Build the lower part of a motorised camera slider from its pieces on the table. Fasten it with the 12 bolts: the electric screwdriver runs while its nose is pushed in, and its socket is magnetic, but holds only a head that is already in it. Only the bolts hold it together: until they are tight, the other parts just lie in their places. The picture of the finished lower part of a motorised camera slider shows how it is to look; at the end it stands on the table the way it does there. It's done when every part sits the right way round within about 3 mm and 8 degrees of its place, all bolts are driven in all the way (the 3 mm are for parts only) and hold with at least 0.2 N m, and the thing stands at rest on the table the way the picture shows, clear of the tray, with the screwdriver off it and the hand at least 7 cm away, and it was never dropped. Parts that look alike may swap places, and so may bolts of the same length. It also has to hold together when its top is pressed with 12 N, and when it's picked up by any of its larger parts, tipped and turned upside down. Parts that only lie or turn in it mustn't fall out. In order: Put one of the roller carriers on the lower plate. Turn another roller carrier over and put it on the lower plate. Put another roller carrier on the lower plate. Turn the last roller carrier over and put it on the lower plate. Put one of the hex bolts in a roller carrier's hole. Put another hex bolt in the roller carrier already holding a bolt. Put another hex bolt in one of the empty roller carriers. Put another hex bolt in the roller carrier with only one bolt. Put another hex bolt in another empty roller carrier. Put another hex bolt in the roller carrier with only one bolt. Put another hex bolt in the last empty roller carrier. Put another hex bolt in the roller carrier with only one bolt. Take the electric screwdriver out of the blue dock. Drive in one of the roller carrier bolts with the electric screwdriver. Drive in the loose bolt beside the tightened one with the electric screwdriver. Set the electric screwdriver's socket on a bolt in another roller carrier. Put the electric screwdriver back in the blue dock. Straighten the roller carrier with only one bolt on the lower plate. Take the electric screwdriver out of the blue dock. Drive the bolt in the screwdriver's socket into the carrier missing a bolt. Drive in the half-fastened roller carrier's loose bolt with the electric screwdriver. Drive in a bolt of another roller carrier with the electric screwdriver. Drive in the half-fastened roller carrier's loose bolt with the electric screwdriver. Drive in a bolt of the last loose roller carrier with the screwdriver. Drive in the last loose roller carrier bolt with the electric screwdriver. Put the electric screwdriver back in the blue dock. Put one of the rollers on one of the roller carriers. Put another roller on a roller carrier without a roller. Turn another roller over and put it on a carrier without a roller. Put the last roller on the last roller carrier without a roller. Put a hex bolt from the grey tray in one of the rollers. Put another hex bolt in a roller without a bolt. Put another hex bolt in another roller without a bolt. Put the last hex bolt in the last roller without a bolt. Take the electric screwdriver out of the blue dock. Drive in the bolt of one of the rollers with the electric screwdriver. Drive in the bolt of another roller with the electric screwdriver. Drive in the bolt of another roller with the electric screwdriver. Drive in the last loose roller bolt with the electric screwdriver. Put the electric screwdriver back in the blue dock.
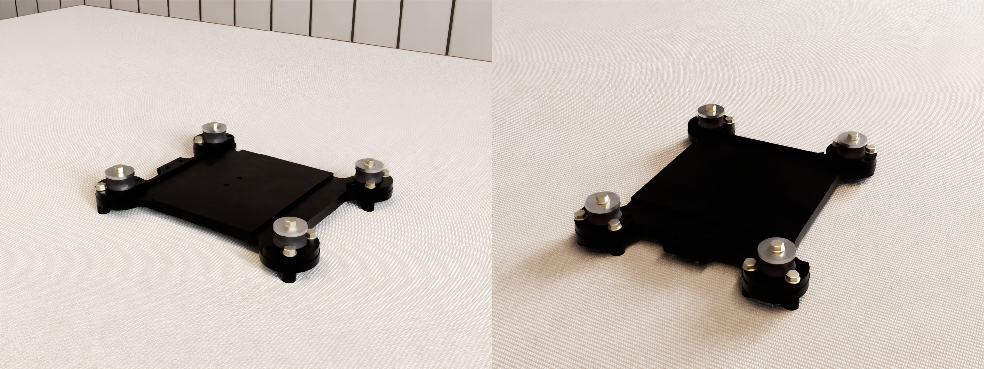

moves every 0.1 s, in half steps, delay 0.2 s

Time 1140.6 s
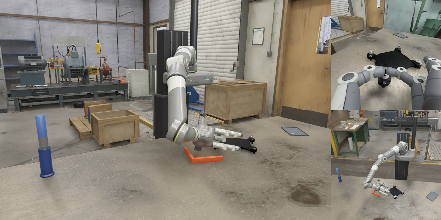C513 R561593519570529565569493428001t500486658i530605671m500510660r470605671e515514553

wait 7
R501500502
hold
hold
hold
hold
hold
hold
R500506500
R500512500
